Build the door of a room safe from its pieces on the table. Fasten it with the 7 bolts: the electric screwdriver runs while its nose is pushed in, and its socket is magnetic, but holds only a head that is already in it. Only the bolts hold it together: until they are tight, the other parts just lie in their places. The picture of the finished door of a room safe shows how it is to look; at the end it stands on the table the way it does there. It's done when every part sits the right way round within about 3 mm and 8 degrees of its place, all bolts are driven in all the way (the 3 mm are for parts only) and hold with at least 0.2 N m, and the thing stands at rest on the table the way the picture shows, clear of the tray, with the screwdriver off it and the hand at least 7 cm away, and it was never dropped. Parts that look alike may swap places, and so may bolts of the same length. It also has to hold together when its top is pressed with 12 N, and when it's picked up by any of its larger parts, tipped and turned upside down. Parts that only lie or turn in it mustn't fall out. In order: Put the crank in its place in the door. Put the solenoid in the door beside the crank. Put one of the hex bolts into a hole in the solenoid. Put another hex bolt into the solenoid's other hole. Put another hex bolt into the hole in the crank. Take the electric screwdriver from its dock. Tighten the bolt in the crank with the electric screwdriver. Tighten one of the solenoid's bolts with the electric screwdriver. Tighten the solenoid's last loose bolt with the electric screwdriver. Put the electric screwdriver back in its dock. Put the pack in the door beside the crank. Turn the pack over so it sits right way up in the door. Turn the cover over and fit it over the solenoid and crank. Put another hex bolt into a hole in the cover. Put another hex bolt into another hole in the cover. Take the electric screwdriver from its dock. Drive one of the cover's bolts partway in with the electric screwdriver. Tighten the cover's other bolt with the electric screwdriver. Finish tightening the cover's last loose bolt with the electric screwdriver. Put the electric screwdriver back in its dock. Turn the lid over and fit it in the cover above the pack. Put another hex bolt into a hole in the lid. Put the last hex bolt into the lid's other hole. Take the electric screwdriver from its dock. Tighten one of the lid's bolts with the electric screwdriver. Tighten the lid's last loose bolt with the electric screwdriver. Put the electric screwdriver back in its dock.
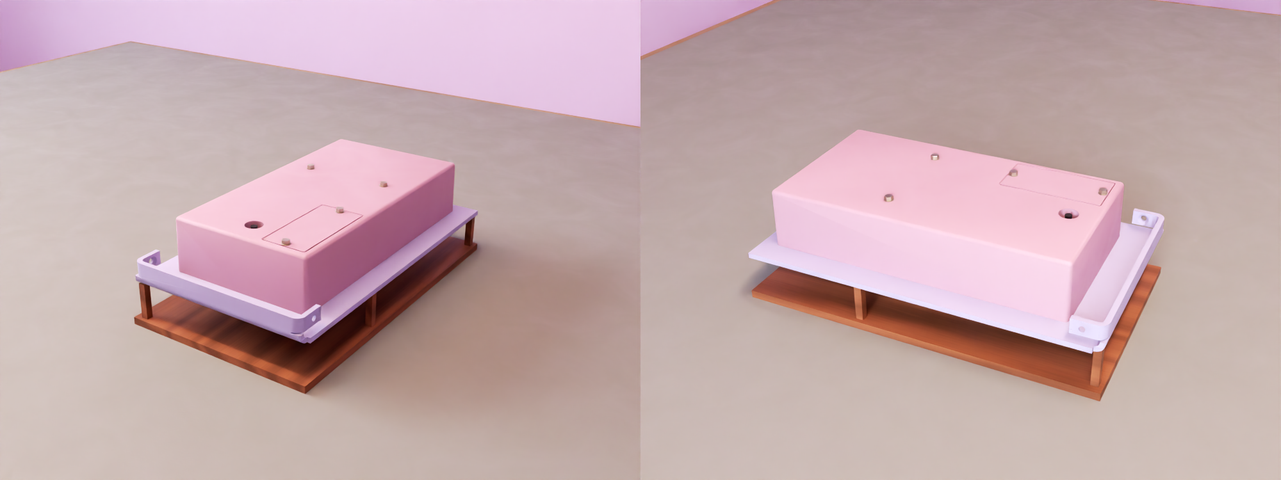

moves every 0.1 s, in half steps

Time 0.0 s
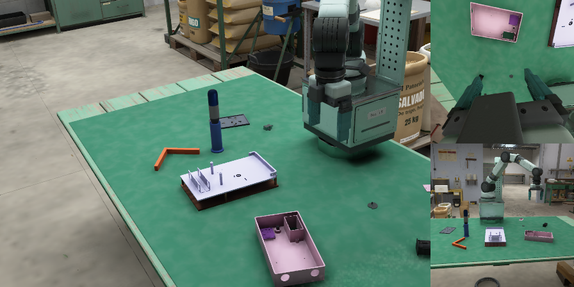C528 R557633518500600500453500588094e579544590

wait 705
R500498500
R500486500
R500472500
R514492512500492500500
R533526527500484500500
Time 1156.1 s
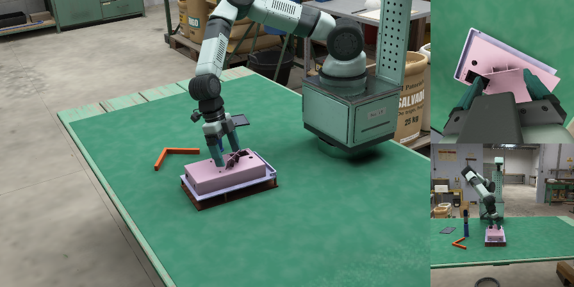C528 R497685586527595484449500414090e511581654

R496496503483500473500
R498496502486500476500
R496498503488500480500
R498498502491500483500
R498498502494500487500
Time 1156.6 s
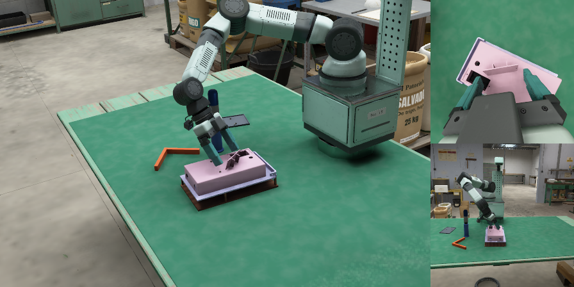C528 R496684586546584472449500414090e507594662

R500498500495500493500
R500498498497500496500
R500500500
hold
hold
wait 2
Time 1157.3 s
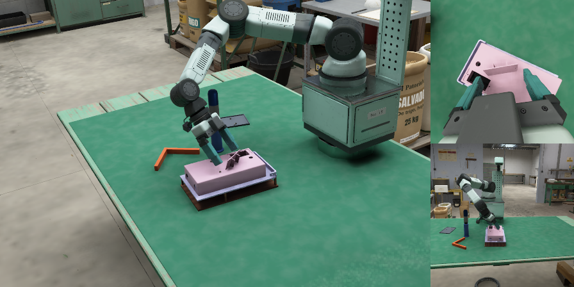C528 R495684586549582471449500414090e507596662

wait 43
R502502500
R506510497
R509516494500502500500
R509514494
R506508497
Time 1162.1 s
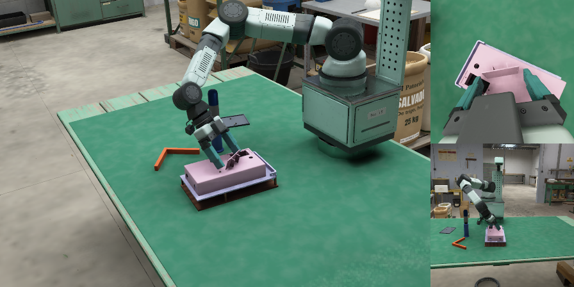C528 R497686585549582470448500415090e507597662

R502504500
hold
R500500500500500500481
hold
hold
hold
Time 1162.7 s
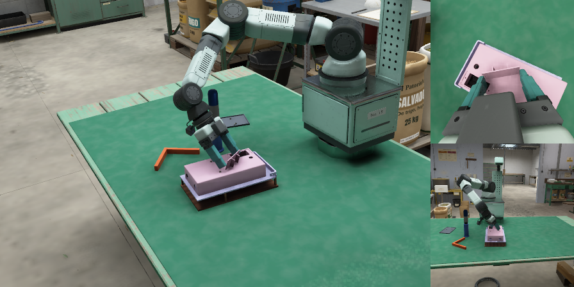C528 R497687585549582470448500415074e507598662

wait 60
R500498500
R500484500500500502500
R500470502503502506500
R501474506508508513500
R503488508514512520500
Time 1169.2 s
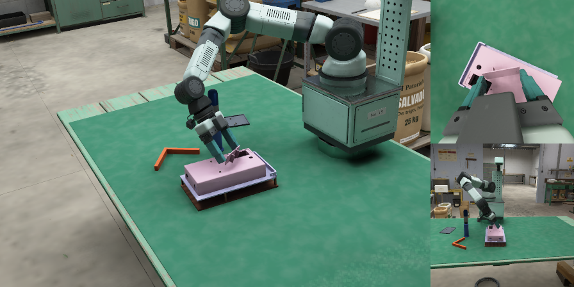C528 R497682586544585471446500416075e508591662

R504498509516514523500e518438489
R504502511519516525500
R504502513521516527500
R504502513521516527500
R504500513523516526500
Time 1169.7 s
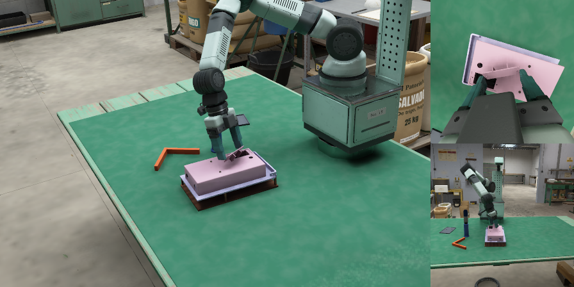C528 R499683589519597483434500425075e515573654

R503500516525516524500
R504500513525516524500
R504500513525516524500
R505498515526516522500
R505496517526518522500
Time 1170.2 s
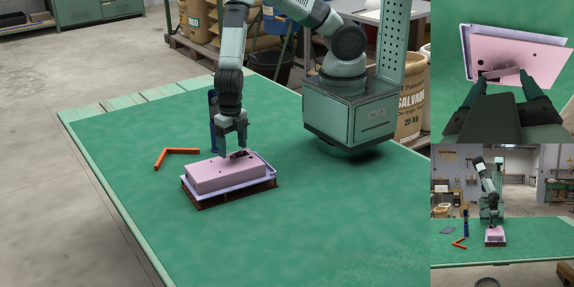C528 R500683593497600504423500436075e524558634

R505494517526518522500
R507494517528516521500
R507496517530516519500e525500435
R509498517530518519500
R509496517529516517500
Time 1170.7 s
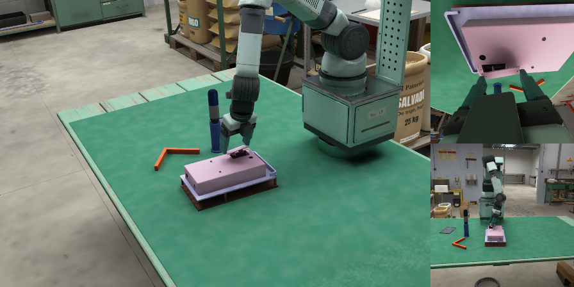C528 R501681597481593531414499449075e533556615

R509496517529516515500
R509496515527514514500
R508496513522512512500
R508500511520510509500
R506506509516508507500
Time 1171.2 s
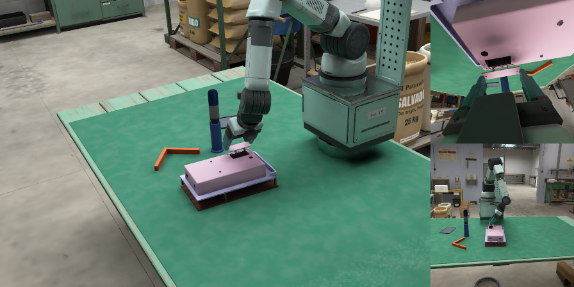C528 R504681601476581554408499460075e535560603

R505516505509506505500
R502520502504502501500
R502514500
hold
hold
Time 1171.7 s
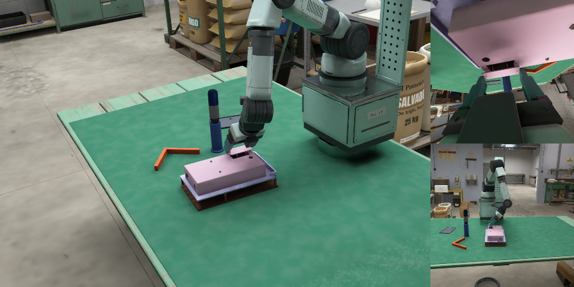C528 R504684602475578558408499462075e535564599

hold
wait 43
R500504500
R498506500
R498508500
R500506500
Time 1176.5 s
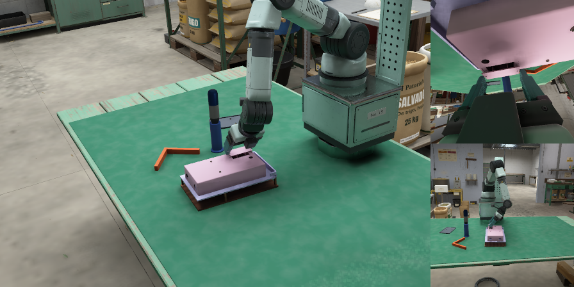C528 R504685602476578558408499462075e534565599

R500504500
R500502500
R500504500
R500504500
hold
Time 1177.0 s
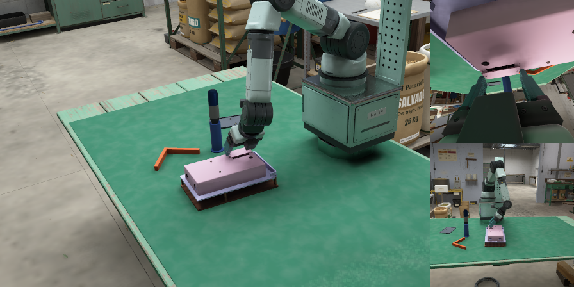C528 R504686602475578558408499462075e534566599

hold
hold
hold
hold
hold
Re515498483
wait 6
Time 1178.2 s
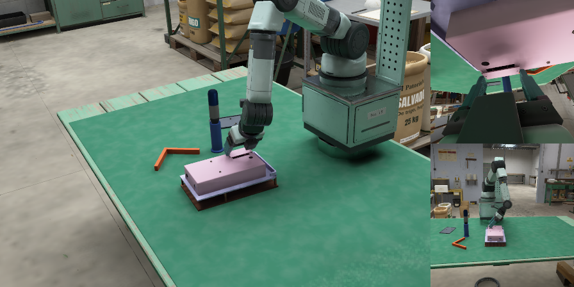C528 R504686602475578558408499462075e536566596

R500504500
R500508500
hold
hold
hold
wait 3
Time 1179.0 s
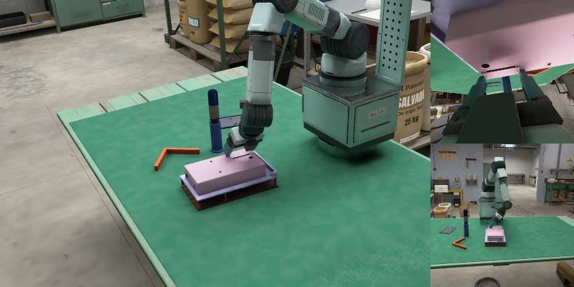C528 R504687602475578558408499462075e536566596

Re507498495
hold
hold
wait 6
R500502500
hold
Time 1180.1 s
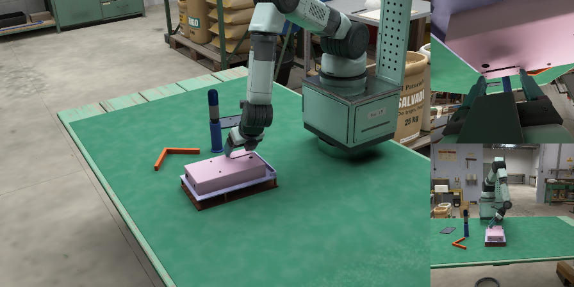C528 R504687602475578558408499462075e536566595

hold
hold
hold
R500502500
hold
R500502500
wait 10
Re520498478
hold
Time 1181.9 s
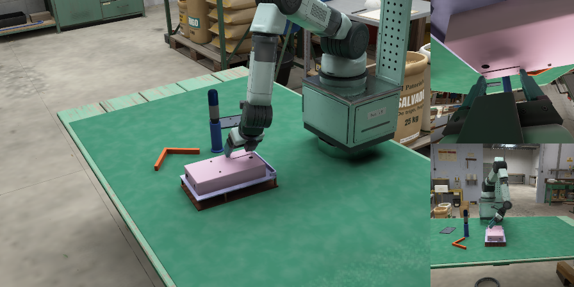C528 R504687602476578558408500462075e538566594

R500502500500500500500
hold
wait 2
R500502500500500500514
R500502500500500500509
hold
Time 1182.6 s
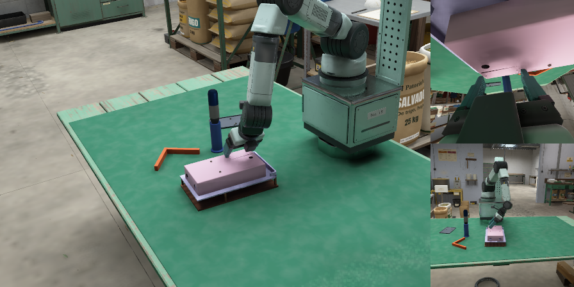C528 R504687602476578558407500462087e538567593

hold
hold
hold
hold
hold
hold
hold
hold
hold
hold
hold
hold
hold
hold
hold
hold
hold
hold
hold
hold
hold
R500500500500500500500
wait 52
R500494500
R502492500
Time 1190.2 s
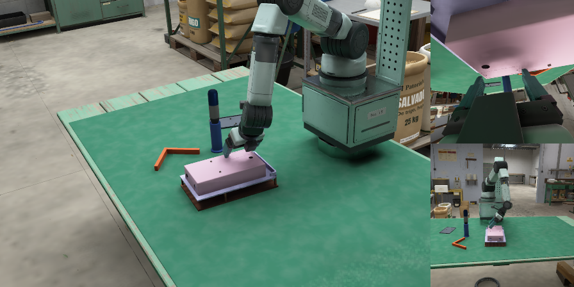C528 R504687602476578558408500462084e539566593

hold
hold
R500500500500500500460
R500500502500500500460
R500502502500500500460
R498502500500500500460
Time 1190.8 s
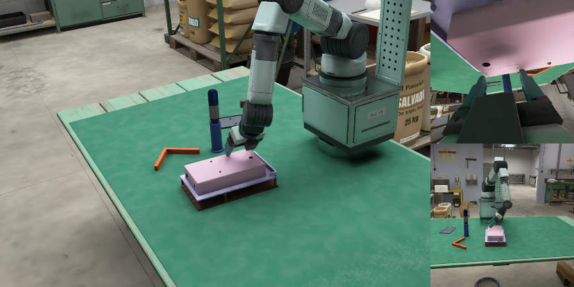C528 R505686602476578558408500462067e539566593

R498500500500500500469
R500500500
hold
hold
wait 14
R500502500
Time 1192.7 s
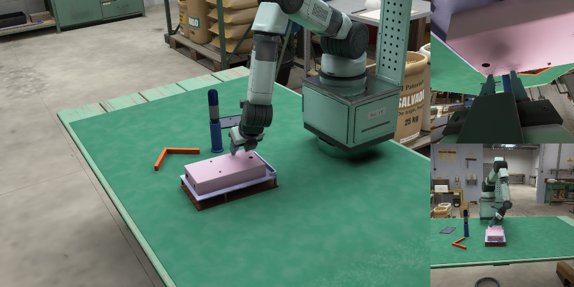C528 R504687602476578558408500462036e539566593

hold
hold
hold
R500502500
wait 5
R500502500
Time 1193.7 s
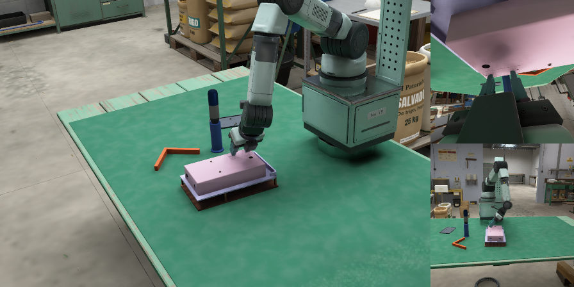C528 R504687602476578558408500462036e539566593

hold
hold
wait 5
Re515500483
hold
hold
